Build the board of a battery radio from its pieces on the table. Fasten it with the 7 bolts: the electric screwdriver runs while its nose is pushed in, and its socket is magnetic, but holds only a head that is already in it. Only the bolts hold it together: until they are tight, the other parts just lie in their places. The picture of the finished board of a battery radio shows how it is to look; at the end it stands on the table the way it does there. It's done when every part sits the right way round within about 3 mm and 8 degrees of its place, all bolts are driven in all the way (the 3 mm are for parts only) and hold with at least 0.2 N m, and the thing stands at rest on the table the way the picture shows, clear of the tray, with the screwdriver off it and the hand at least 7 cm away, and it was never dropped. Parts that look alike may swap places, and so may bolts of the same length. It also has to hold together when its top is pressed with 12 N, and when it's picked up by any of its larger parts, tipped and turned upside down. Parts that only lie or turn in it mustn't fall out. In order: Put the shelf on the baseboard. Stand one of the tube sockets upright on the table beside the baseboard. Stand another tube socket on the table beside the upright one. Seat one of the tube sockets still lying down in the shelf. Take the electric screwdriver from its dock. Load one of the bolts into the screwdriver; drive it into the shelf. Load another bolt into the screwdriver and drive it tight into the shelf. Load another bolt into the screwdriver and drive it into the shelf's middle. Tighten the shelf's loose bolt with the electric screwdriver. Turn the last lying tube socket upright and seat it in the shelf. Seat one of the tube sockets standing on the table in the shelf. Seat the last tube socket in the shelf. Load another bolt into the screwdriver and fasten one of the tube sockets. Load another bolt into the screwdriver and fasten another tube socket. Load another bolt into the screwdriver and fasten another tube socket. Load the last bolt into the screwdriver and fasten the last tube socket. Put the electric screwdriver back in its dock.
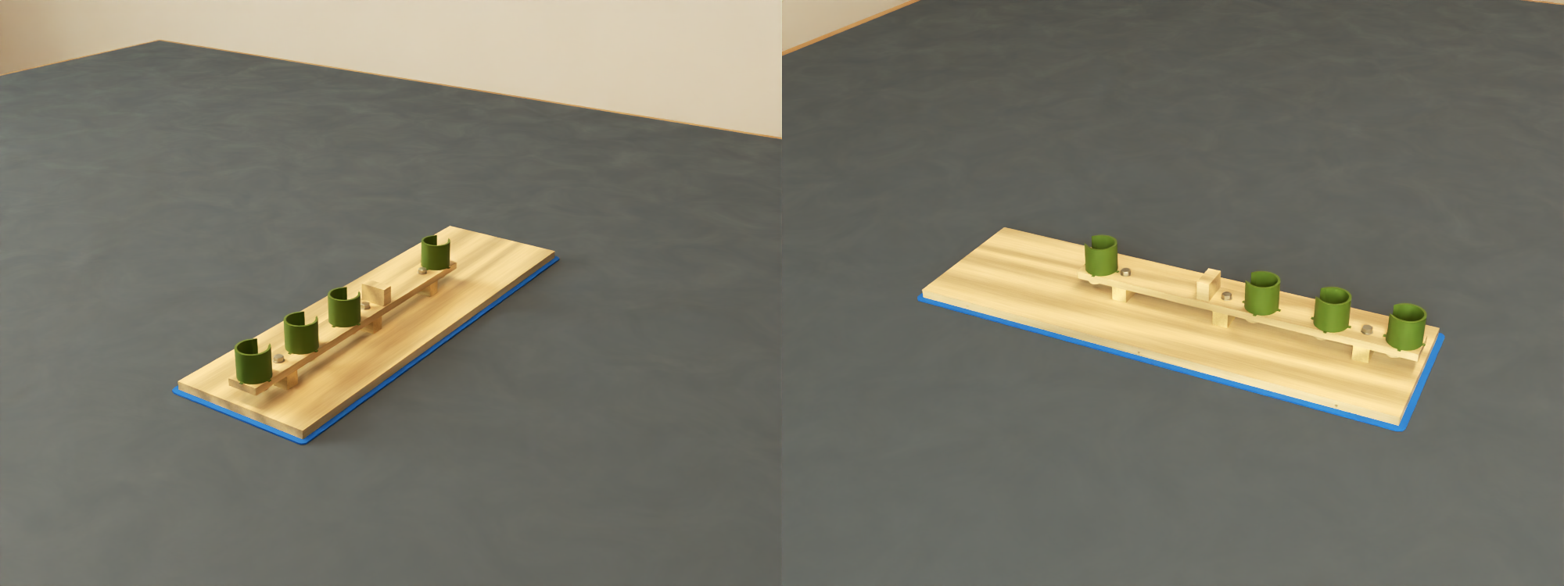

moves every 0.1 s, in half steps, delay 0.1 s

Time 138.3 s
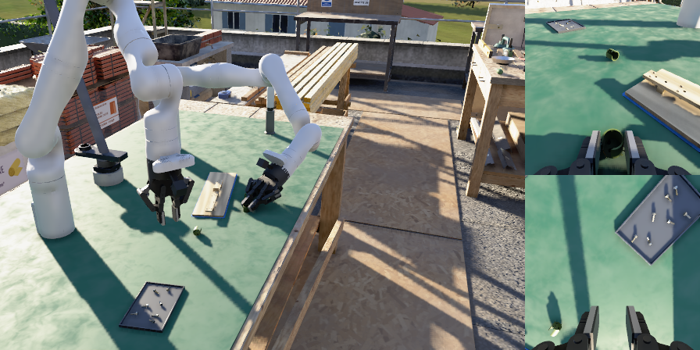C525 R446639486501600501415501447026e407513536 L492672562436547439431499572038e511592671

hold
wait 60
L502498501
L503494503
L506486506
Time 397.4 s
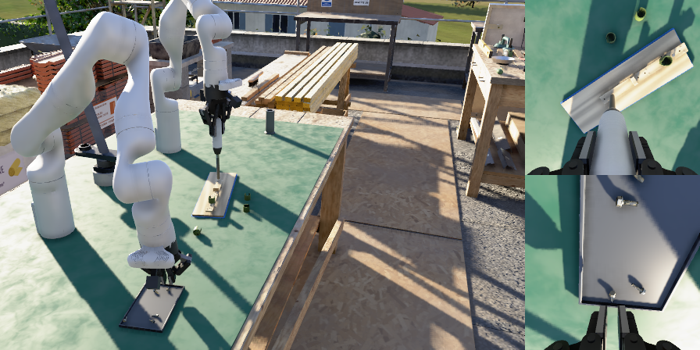C525 R447668467502594535400501503010e427538491 L466625599499600499439498421032e430507658

hold
hold
hold
hold
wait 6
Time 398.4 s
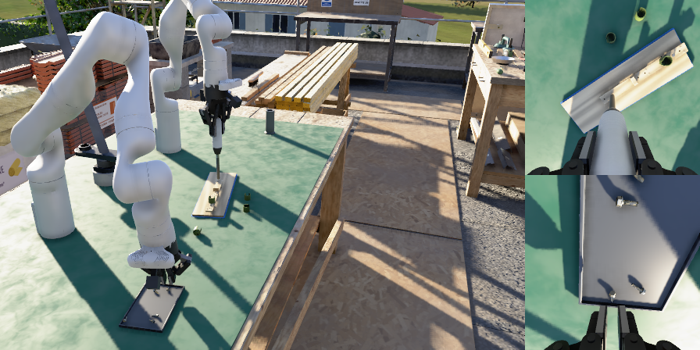C525 R447668467502594535400501503010e427538491 L466625599499600499439498421032e430507658

hold
hold
hold
hold
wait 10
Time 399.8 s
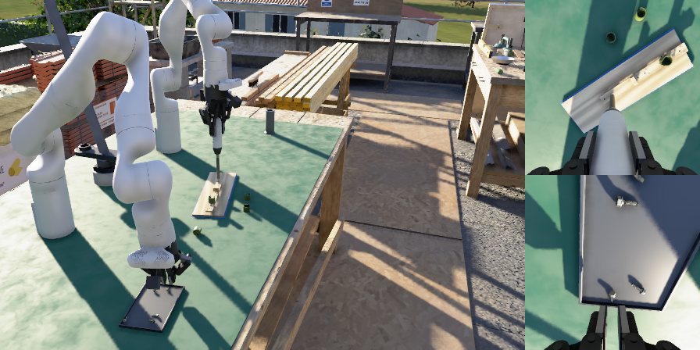C525 R447668467502594535400501503010e427538491 L466625599499600499439498421032e430507658

hold
hold
hold
hold
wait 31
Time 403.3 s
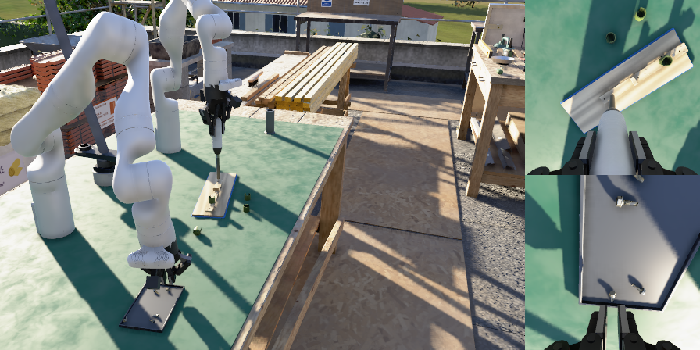C525 R447668467502594535400501503010e427538491 L466625599499600499439498421032e430507658

hold
hold
hold
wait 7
L500500500
